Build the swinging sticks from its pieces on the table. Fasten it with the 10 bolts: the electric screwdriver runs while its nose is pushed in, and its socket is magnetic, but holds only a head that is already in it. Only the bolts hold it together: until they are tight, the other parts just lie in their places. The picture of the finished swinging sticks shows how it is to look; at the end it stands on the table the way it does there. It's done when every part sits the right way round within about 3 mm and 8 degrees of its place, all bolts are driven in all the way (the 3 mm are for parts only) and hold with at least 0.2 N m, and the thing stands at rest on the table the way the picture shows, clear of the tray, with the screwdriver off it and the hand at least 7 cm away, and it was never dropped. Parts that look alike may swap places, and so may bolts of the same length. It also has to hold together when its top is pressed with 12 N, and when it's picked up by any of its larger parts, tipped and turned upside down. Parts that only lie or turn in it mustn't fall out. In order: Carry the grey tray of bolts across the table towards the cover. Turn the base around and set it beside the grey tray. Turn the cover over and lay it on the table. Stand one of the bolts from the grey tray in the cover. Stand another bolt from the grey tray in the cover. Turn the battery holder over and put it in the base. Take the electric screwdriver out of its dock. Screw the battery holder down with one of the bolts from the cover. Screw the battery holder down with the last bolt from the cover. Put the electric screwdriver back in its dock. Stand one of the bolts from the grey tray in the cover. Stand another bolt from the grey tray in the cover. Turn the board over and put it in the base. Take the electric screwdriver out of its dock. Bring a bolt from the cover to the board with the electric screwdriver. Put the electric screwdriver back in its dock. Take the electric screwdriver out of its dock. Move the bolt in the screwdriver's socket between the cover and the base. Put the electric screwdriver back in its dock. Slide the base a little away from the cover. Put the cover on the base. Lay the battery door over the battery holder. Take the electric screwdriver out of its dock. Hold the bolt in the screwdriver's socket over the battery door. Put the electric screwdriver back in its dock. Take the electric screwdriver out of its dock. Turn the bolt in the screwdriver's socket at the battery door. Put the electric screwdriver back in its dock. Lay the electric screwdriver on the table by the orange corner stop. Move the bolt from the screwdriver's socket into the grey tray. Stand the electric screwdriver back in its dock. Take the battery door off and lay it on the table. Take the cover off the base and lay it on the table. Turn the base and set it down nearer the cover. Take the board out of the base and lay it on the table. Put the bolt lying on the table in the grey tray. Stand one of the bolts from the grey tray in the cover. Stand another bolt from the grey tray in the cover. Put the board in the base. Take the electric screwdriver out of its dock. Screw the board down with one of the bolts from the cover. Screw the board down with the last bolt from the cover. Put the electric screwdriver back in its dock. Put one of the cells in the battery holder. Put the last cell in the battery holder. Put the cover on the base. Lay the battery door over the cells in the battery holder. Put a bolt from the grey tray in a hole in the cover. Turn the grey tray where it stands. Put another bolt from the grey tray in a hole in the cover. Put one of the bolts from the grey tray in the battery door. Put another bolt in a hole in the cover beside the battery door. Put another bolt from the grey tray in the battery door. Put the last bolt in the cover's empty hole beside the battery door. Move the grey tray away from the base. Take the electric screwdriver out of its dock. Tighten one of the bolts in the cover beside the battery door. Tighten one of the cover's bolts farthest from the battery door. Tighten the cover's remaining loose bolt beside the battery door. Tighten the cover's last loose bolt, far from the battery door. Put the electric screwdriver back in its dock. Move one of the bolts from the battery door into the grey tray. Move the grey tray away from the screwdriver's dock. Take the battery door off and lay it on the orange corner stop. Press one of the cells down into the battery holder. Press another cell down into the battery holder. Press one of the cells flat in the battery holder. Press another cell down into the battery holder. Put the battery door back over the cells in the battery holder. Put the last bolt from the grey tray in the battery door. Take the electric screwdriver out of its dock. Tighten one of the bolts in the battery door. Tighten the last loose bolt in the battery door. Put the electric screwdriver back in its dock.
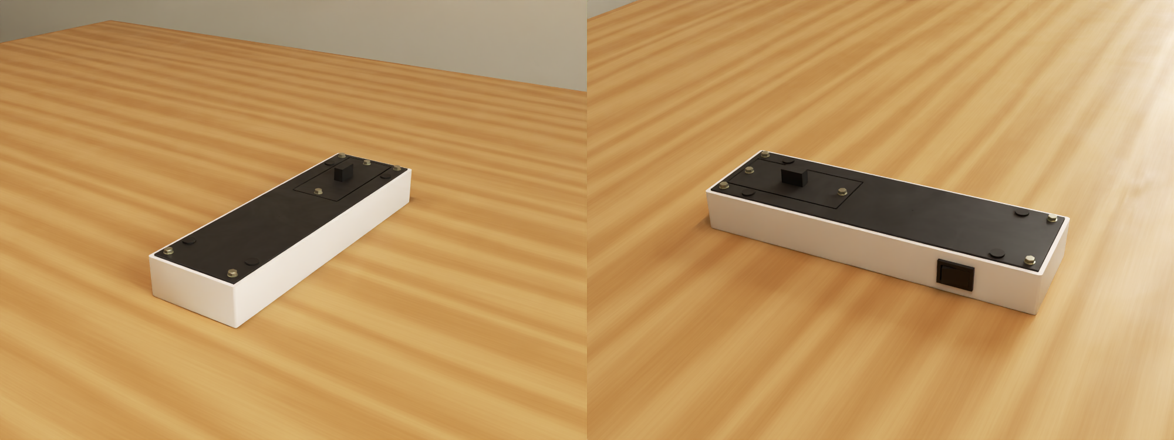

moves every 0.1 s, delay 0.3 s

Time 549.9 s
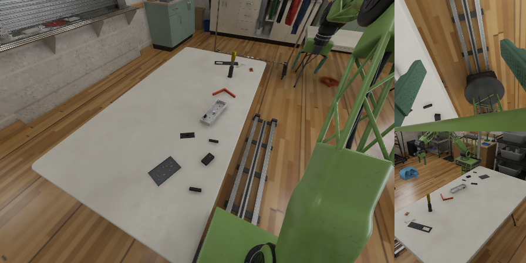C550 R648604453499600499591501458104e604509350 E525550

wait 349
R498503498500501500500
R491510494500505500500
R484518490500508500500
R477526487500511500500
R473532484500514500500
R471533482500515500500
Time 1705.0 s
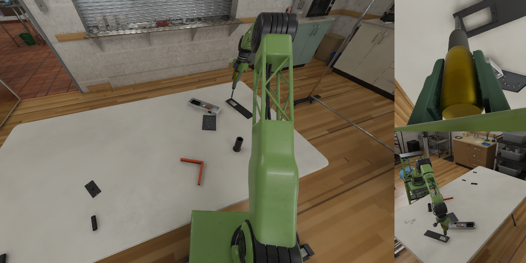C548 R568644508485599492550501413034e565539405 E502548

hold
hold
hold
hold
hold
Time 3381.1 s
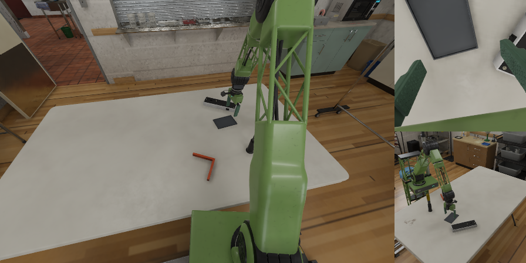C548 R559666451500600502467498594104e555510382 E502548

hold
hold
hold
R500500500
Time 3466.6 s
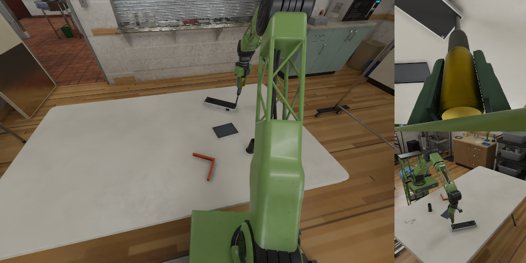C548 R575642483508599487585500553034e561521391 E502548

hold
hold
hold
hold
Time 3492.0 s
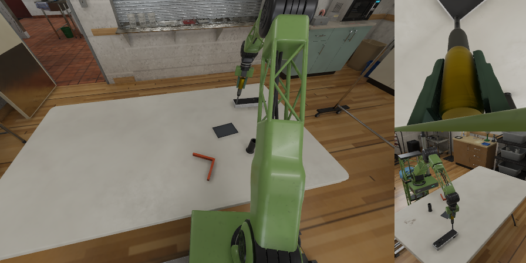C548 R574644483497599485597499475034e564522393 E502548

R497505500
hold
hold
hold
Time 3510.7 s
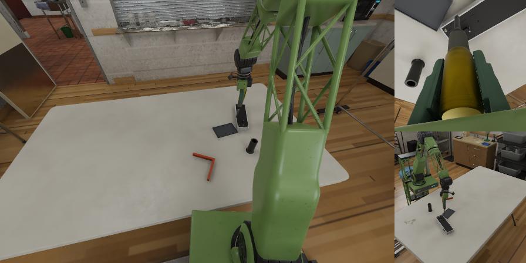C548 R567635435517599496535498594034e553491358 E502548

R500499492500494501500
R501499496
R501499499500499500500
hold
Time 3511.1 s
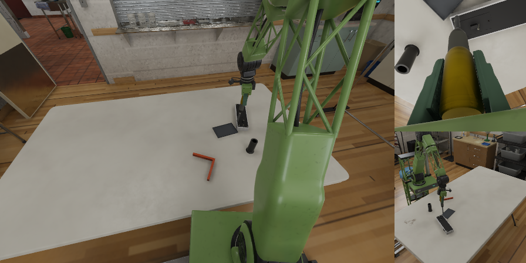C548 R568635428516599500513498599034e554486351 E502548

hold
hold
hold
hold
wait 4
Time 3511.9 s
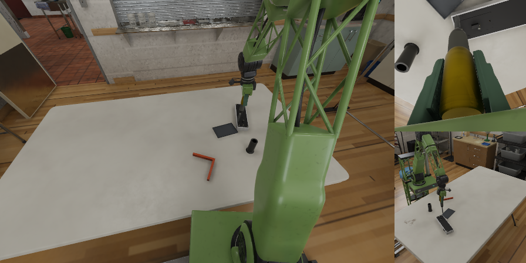C548 R568635427515599500512498599034e554486350 E502548

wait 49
R500500500
R505501501499500503500
R511503501498500507500
R518507501497500511500
R522509502497500513500
R522509502498500514500
R519508500498500512500
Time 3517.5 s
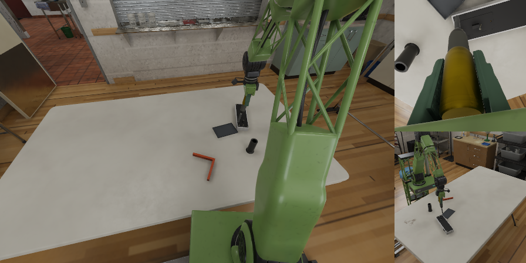C548 R571636428508600498511501599034e557487352 E502548

R515506500498500509500
R511503502499500506500
R506500501499500504500
hold
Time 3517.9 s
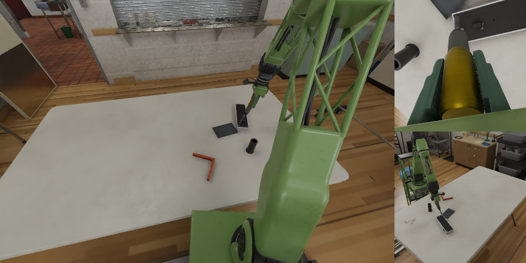C548 R580640428489599494510507599034e570491356 E502548

hold
hold
hold
hold
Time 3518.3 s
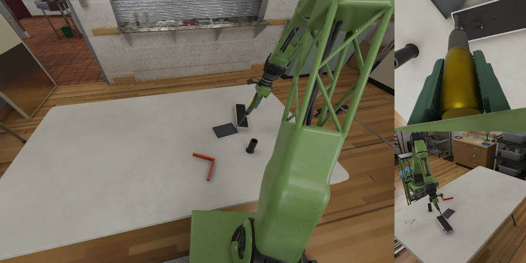C548 R582641429484599493510509599034e574493358 E502548

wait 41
R500501499
R499505498
R499507498
R499504499
hold
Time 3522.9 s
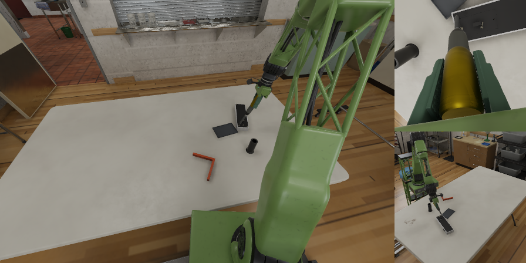C548 R582641429485599493510509599034e574493358 E502548

R499499500
hold
hold
hold
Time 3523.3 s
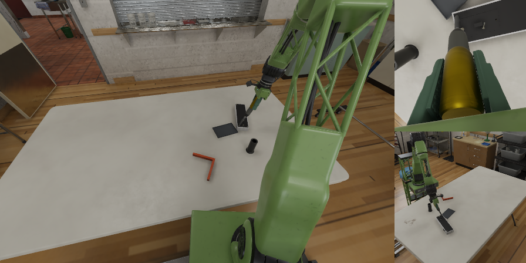C548 R582643428485599493510509599034e574494359 E502548

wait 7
R501498500
hold
hold
hold
hold
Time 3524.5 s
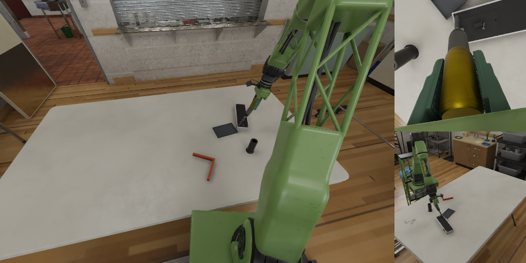C548 R582643428485599493510509599034e574494359 E502548

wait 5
R499500499
hold
R499500500
hold
hold
hold
hold
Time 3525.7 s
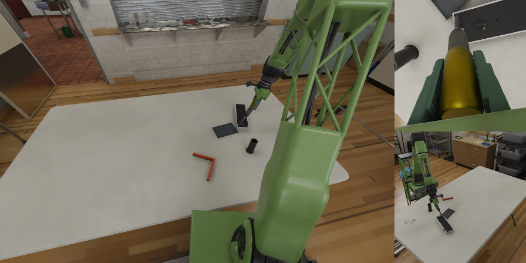C548 R582644428485599493510509599034e574494359 E502548

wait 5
R501499500
R501498501
hold
hold
hold
hold
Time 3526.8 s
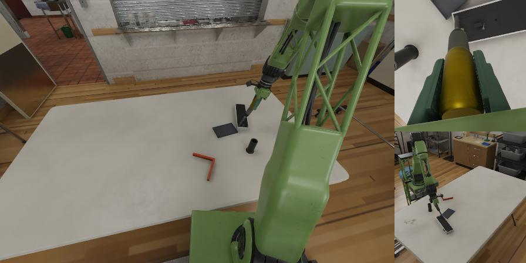C548 R582643428485599493510509599034e574494360 E502548

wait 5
R500500500
R500501500
R500501500
R500501500
R499502500
R499503500
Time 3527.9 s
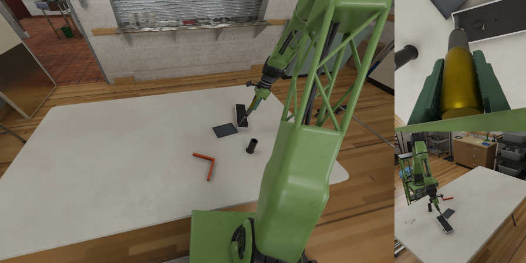C548 R582644428485599493510509599034e574494360 E502548

R499501500
R500499501
R500500501
R500501501
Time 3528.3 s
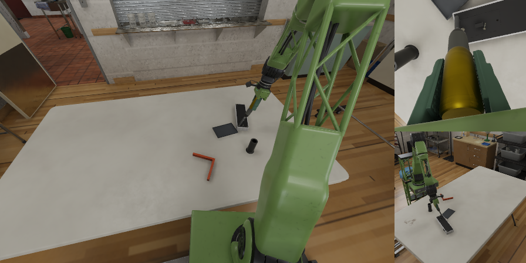C548 R582644428484598492510510599034e574494360 E502548

hold
R499501501
hold
hold
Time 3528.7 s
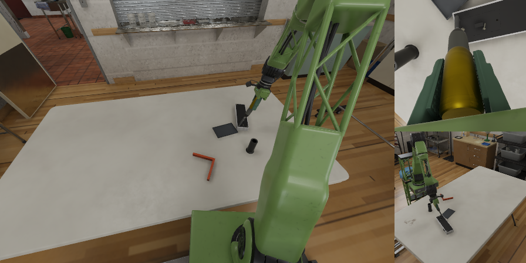C548 R582644428484598492510510599034e574494360 E502548

hold
hold
R500501501501502500500
R500501500499508500500
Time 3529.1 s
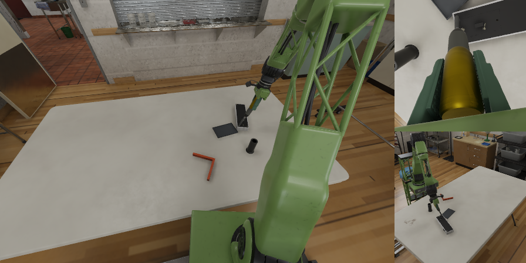C548 R582644428485598492510510599034e574494360 E502548

R500500500497514499500
R499500500495517498500
R499500499495517498500
R500500500495517499500
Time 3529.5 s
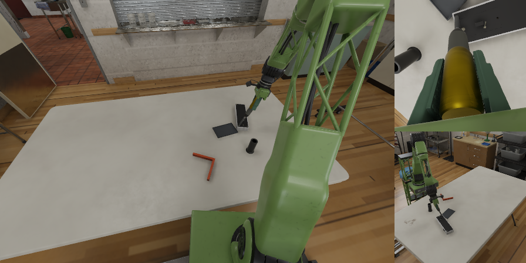C548 R582644428484598490517512598034e574494361 E502548

R500500500495518499500
R499500500495517498500
R499500499495517498500
R499500499494517498500
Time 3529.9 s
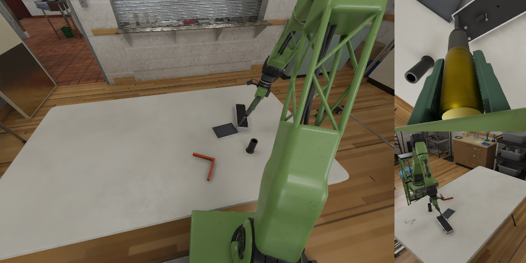C548 R581644428483598486542520588034e574495362 E502548

R500500499494517498500
R500500499495517498500
R500500499495515498500
R499501499497509499500
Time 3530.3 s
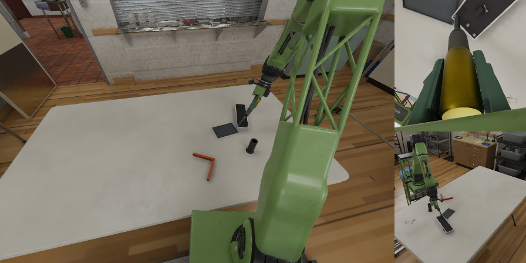C548 R581644427480596482564526572034e575497363 E502548

R499502500499503499500
R500500500
R501500500
hold
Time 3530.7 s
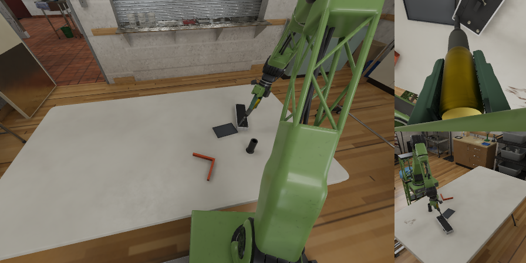C548 R581644427478596480577530557034e576497364 E502548

R500501500
hold
hold
hold
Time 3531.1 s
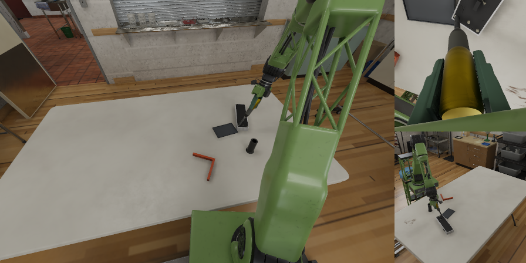C548 R581644427478596480577529557034e576497364 E502548

hold
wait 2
R499500499500500498500
R494498498501500495500
R490496497503500491500
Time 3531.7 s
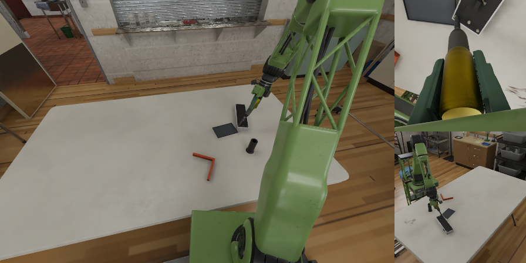C548 R581644427478595480577530557034e576497364 E502548

R488496497503499489500
R487497498502500489500
R487499498502500490500
R487499498502500490500
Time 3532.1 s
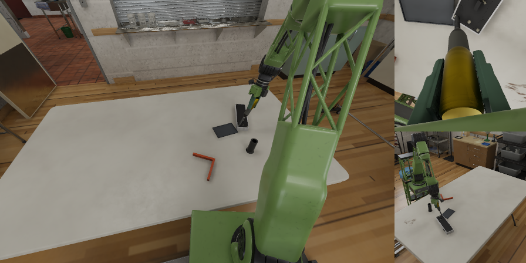C548 R578643426487598483579521558034e572495362 E502548

R487499498502500490500
R488500499502500490500
R493500499
hold
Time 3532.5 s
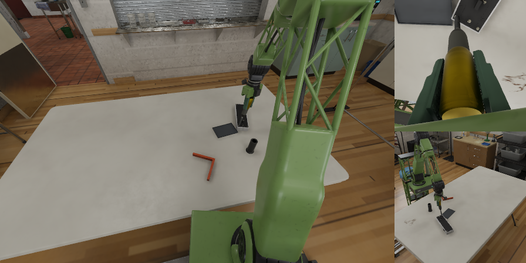C548 R572642425503599486581506558034e563492359 E502548

R501501501500500500500
hold
hold
hold
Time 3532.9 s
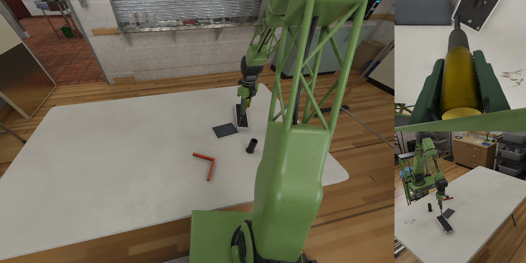C548 R569642425509599487582500558034e558490358 E502548

hold
hold
hold
hold
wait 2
